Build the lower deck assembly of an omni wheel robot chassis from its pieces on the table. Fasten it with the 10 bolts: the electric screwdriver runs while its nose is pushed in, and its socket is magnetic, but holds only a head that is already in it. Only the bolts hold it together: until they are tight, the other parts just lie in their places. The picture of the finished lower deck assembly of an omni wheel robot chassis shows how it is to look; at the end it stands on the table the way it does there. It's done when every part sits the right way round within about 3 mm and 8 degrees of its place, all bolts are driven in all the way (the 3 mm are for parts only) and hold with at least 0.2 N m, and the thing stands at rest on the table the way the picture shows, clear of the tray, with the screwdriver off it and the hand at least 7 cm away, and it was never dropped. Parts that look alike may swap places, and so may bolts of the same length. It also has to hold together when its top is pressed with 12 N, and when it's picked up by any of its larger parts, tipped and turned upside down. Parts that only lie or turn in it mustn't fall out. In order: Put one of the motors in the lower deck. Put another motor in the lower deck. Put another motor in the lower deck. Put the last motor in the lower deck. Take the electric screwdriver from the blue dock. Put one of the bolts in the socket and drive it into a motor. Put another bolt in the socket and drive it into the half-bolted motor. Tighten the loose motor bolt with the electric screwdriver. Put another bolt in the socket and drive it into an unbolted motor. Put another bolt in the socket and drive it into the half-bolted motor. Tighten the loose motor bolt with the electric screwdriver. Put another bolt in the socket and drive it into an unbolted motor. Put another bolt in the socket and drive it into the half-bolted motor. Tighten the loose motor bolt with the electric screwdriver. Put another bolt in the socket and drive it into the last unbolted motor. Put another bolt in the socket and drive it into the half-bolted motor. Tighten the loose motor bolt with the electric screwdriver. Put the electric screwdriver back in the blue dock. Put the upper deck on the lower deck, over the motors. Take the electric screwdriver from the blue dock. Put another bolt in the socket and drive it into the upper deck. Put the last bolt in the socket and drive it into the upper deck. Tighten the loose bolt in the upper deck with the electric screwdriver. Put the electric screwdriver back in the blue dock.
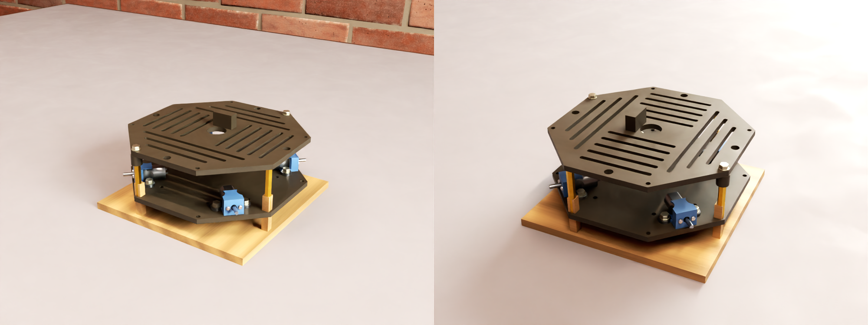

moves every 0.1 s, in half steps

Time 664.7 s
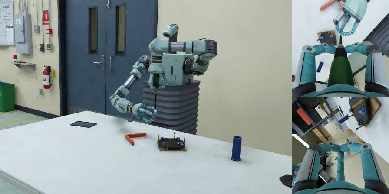C510 R517596642581510442547549574000t500493633i507504633m494504633e456592746 L517558641500600501459499591024t500520631i515489632m481493632e588500644

Lt501485490
Lt501485490
Lt501485490
Lt501485490
Lt501485490
Lt501485490
Lt501485490
Lt501485490
Lt501485490
Lt501485490
Lt501485490
Lt501485490
Lt501485490
Lt501485490
Lt501485490
Lt501485490
Lt501485490
Lt501485490
Lt501485490
Lt501485490m520510485
Lt501485490
Lt501485490
Lt501485490
Lt501485490
Lt501485490
Lt501485490
Lt501485490
Lt501485490
Lt501485490
Lt501485490
Lt501485490
Lt501485490
Lt501485490
Lt501485490
Lt501485490
Lt501485490
Lt501485490
Lt501485490
Lt501485490
Lt501485490
Lt501485490
Lt501485490
Lt501485490
Lt501485490
Lt501485490
Rt500502498i496498497m503498497 L503500496t501485490
Rt500497499i501501499m498500499 L506506487t501485490
Rt500494500i504503500m495502500 L513520472t501485490
R499498504 L520536457500502498500t501485490
